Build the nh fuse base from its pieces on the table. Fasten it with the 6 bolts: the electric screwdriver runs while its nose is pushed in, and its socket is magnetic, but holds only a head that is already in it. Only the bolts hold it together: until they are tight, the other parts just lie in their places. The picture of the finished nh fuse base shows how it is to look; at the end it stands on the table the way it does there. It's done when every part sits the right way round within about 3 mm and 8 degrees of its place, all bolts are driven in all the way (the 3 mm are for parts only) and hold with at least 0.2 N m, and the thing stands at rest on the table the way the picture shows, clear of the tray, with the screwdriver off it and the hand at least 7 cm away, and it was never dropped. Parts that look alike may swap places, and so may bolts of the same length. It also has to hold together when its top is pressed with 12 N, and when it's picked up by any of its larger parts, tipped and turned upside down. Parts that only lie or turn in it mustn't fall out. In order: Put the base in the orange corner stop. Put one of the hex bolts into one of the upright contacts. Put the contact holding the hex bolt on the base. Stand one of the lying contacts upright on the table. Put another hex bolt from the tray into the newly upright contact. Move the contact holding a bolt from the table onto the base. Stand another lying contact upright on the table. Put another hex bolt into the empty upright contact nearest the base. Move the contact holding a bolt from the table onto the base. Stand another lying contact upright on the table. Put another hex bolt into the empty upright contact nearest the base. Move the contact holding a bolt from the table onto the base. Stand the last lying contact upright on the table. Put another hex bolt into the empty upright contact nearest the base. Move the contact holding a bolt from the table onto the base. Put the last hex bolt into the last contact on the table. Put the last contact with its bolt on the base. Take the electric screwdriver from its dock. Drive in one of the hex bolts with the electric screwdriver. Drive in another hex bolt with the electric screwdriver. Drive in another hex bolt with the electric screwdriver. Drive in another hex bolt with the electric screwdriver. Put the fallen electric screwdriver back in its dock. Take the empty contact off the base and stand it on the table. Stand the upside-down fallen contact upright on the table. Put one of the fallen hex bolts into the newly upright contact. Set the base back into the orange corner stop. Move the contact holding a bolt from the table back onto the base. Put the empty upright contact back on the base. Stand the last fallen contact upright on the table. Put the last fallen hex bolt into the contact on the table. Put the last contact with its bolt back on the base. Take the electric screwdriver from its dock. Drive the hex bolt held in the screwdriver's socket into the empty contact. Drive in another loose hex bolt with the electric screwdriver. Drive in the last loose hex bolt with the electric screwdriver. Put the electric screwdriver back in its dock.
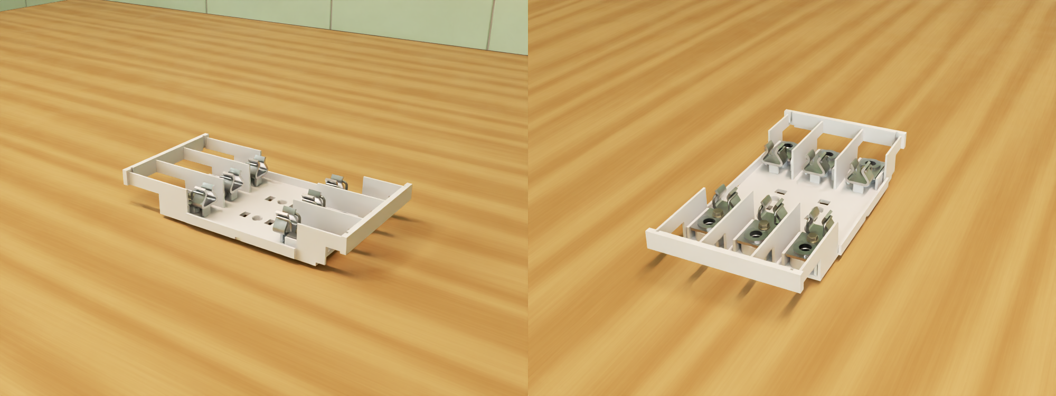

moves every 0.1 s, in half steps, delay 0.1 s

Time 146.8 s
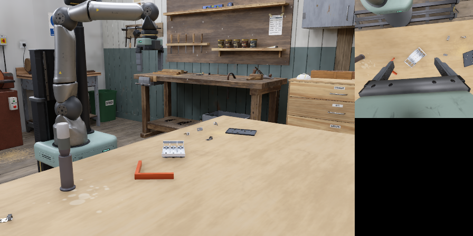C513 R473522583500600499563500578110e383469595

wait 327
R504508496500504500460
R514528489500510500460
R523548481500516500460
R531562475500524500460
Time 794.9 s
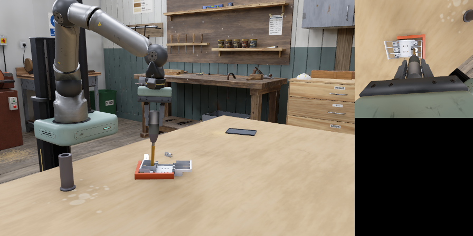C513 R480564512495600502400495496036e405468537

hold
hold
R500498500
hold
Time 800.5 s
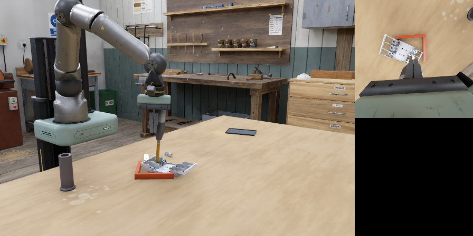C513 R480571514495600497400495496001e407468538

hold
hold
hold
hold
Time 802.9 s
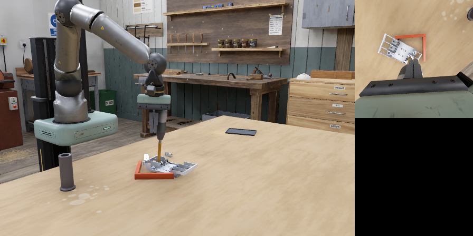C513 R480571514495600497400495496001e407468538

hold
hold
hold
hold
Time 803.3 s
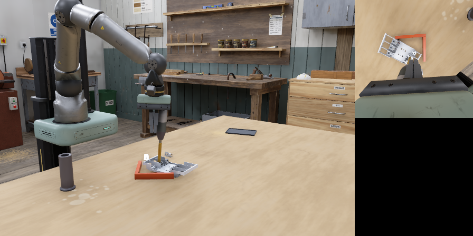C513 R480571514495600497400495496001e407468538

hold
hold
hold
hold
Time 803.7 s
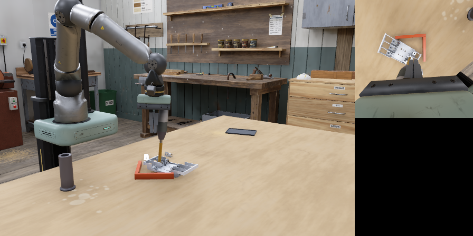C513 R480571514495600497400495496001e407468538

hold
hold
hold
hold
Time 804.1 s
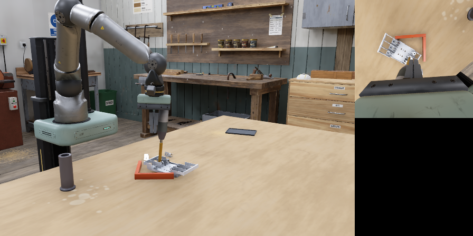C513 R480571514495600497400495496001e407468538

hold
hold
hold
hold
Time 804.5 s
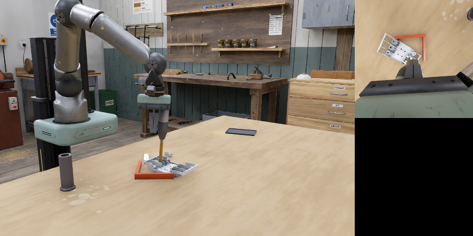C513 R480571514495600497400495496001e407468538

hold
hold
hold
hold
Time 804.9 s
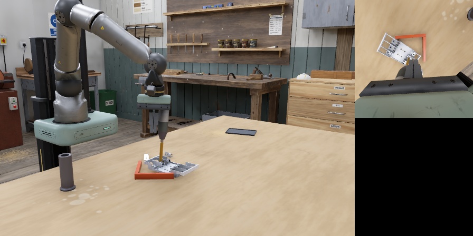C513 R480571514495600497400495496001e407468538

hold
hold
hold
hold
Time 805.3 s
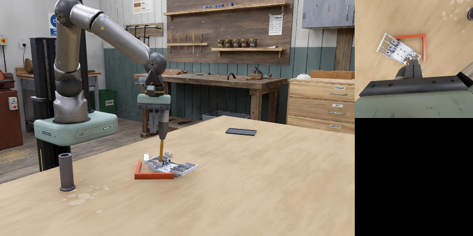C513 R480571514495600497400495496001e407468538

hold
hold
hold
hold
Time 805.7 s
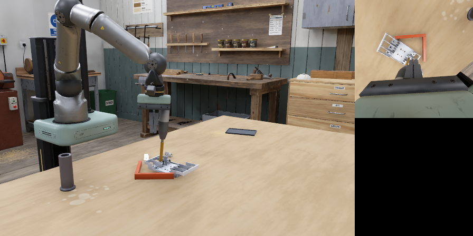C513 R480571514495600497400495496001e407468538

hold
hold
hold
hold
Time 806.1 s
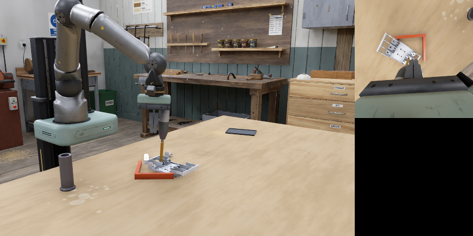C513 R480571514495600497400495496001e407468538

hold
hold
hold
hold
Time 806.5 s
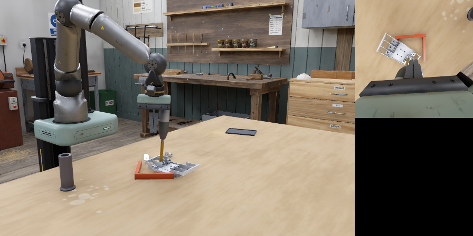C513 R480571514495600497400495496001e407468538

hold
hold
hold
hold
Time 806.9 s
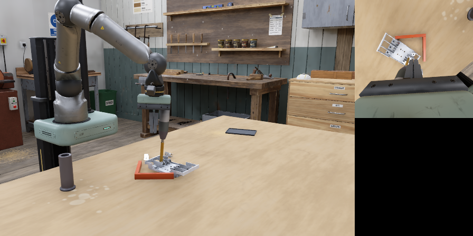C513 R480571514495600497400495496001e407468538

hold
hold
hold
hold
